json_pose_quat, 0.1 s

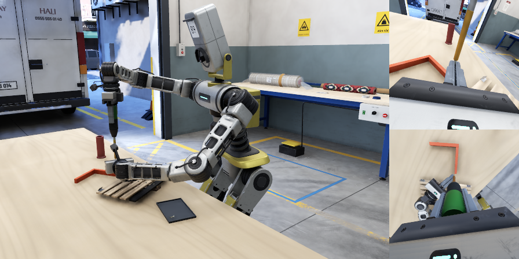R 488 -101 1021, 1 1 -100, -44 -90 -1, 37. L 490 -89 833, 0 -99 -17, -100 0 0, 1. Base. Camera 666 1271 1306, -36 -90 -24, -93 37 -1
{"right": {"position": [0.488, -0.101, 1.021], "rotation": [0.005, -0.974, 0.226, -0.004], "gripper": 0.037}, "left": {"position": [0.490, -0.089, 0.833], "rotation": [0.456, 0.539, -0.541, 0.457], "gripper": 0.001}, "base": [0.000, 0.000, 0.000]}

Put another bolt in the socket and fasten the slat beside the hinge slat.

{"right": {"position": [0.488, -0.101, 1.020], "rotation": [0.002, -0.999, 0.033, -0.002], "gripper": 0.000}, "left": {"position": [0.490, -0.089, 0.834], "rotation": [0.457, 0.538, -0.540, 0.458], "gripper": 0.000}}
